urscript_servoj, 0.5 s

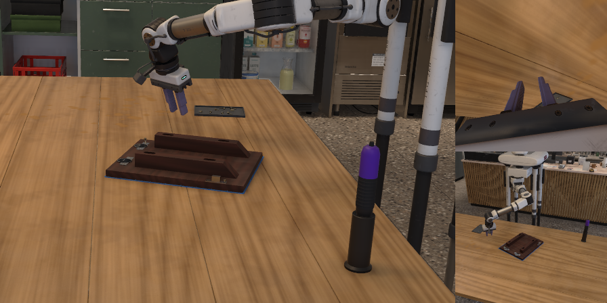R joints -39 92 106 91 67 74 94, 722 -100 57, -27 -22 -94, 64 -77 -1, 30. Torso joints 642. Base. Camera 886 1872 591, -14 -94 -31, -99 14 5
servoj([-0.6753, 1.6132, 1.8583, 1.5955, 1.1700, 1.2975, 1.6391])
rq_move(186)
set_torso([0.642])
set_base([0.000, 0.000, 0.0000])

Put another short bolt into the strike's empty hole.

servoj([-0.5146, 1.4670, 1.8045, 1.4070, 0.9922, 1.4861, 1.8554])
set_base([0.000, 0.000, 0.0004])
